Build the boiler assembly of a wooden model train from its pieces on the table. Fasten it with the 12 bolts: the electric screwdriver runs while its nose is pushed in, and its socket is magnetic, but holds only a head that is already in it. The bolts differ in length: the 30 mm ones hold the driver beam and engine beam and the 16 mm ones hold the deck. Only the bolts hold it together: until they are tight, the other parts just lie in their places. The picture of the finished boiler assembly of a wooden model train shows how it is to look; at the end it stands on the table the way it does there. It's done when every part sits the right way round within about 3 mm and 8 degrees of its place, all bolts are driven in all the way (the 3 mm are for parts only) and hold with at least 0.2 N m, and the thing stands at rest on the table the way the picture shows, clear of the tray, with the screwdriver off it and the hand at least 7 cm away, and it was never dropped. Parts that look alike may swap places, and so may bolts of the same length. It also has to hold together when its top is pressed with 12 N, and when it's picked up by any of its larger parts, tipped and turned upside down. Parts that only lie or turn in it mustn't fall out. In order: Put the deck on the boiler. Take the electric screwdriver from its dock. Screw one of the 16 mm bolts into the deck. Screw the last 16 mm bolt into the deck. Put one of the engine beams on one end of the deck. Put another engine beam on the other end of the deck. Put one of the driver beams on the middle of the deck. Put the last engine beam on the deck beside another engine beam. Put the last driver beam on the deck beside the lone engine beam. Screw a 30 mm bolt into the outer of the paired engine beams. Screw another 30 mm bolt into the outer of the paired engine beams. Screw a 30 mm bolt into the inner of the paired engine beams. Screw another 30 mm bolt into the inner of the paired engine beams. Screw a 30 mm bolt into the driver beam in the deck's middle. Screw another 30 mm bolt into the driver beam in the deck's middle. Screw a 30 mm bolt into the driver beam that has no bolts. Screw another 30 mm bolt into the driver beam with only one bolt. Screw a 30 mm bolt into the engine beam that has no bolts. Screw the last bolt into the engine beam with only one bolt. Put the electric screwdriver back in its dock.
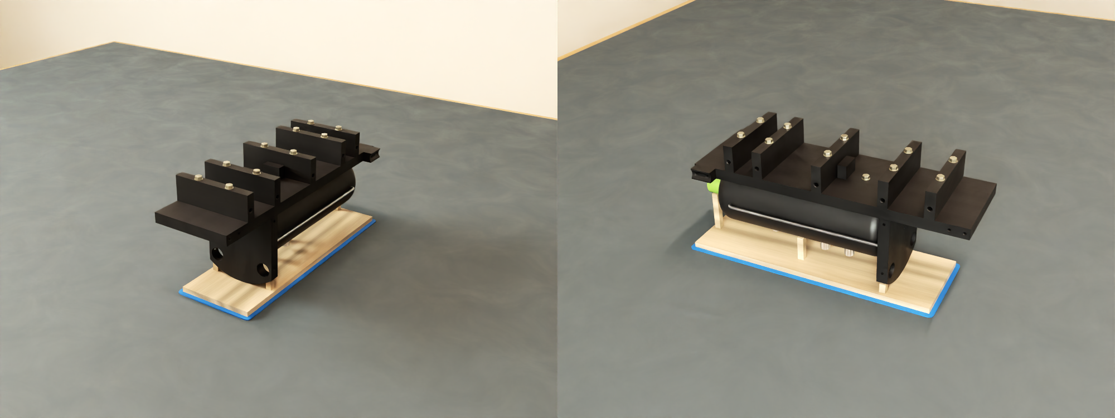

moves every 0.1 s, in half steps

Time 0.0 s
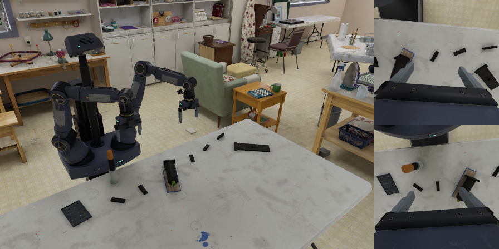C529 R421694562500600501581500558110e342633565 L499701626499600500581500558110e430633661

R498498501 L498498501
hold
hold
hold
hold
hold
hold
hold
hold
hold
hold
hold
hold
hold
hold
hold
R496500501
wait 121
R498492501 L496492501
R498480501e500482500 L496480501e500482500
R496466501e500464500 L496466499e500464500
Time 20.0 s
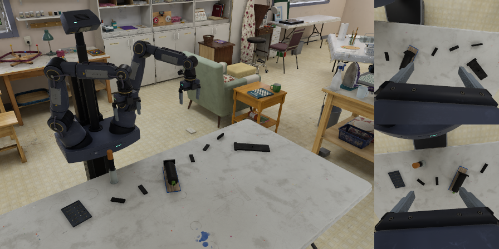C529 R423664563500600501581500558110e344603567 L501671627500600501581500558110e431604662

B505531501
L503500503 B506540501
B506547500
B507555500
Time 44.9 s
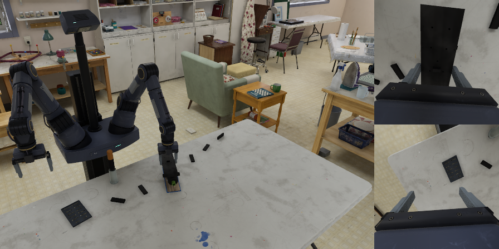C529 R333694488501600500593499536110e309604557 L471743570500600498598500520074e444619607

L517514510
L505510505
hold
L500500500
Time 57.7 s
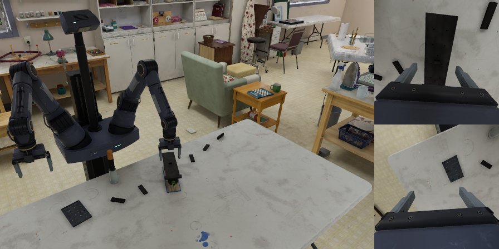C529 R333694488501600500593499536110e309604557 L473735570500600498598500520094e443616612

L484474501500498500490
L472460497500498500500
L457450496500496500488
L438442495500494500500
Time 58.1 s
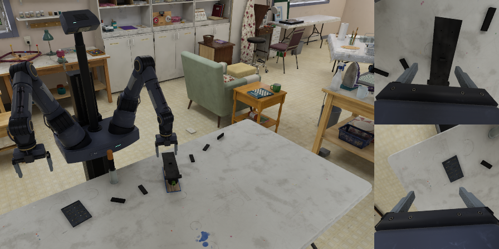C529 R333694488501600500593499536110e309604557 L467727569501600498598500522086e437611616

L428444495502494499487
L424450495502494501500
L419454492501494502495
L417458492501496502500e457480523
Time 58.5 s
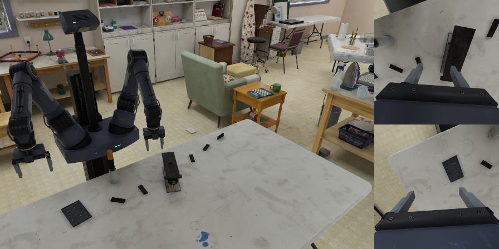C529 R333694488501600500593499536110e309605556 L450716567501600498596500527068e427605623

L412462492501496502495
L412466490500494500500
L410468492502494499496
L410472492502494501500
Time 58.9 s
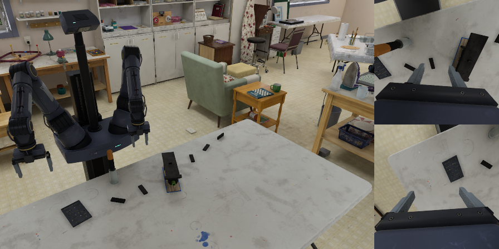C529 R333694488501600500593499536110e309605556 L431708565501600499595499530059e419601627

L410476492501494502497
L408480491501494502500
L410486490501494502500
L414496491500494500500
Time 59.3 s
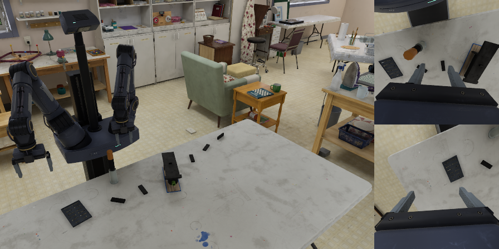C529 R333694488501600500593499536110e309605556 L411704562501600500594499535056e412600627

L421504493500494500500
L436510495501496502500
L451516497501496502500
L471516500
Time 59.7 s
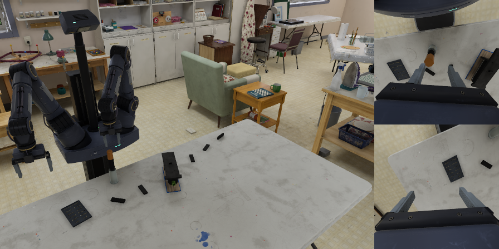C529 R333694488501600500593499536110e309605556 L396706561501600501592499539056e405601623

L486510502500498500500
L497504503
hold
hold
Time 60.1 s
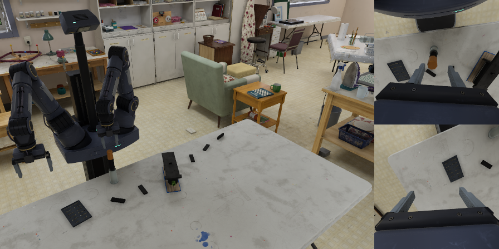C529 R333694488501600500593499536110e309605556 L395708561501600501592499540056e404601622

L501498502
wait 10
L498502501
L498506499500496500500
L495514495500492500500
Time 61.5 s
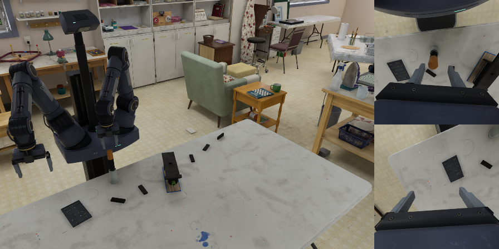C529 R333694488501600500593499536110e309605556 L394709560501600501591499541056e403602621

L491524492500490500500
L491536492498490501500
L493544496498488501500
L496548501500486500500
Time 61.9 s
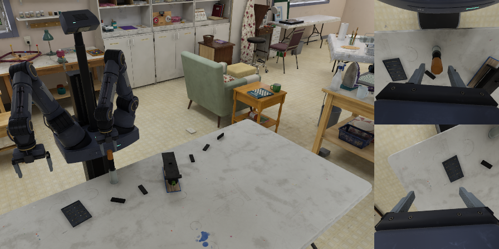C529 R333694488501600500593499536110e309605556 L392718558501600501587499549056e400604615

L501548502500488500500
L501544502498490501500
L501538504498492501500
L501530504500494500500
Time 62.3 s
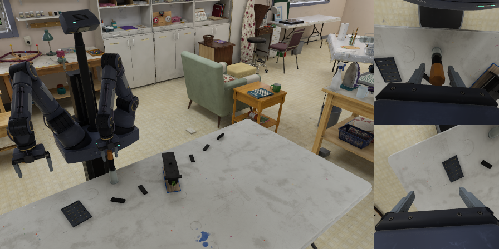C529 R333694488501600500593499536110e309605556 L392727558501600501583499556056e397607608

L501518502
L501510502
L501504502
hold
